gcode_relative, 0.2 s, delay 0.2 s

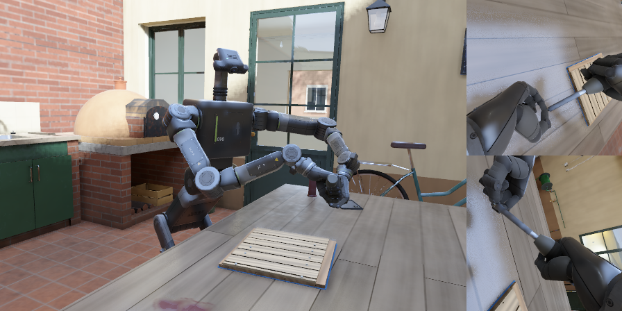R 608 59 880, 50 -13 -86, 54 82 18, 0, tips 35 63 102, 20 37 70, 6 35 70, -9 31 65, -21 30 63. L 492 164 846, -32 -87 -38, -72 -4 70, 0, tips 18 -39 106, 19 -51 108, 7 -45 63, -10 -43 56, -22 -42 51. Base. Camera 1284 -922 1198, -77 62 -14, 62 78 3

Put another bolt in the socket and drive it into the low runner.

T1 G91 G1 X-1.5 Y1.4 Z-1.6
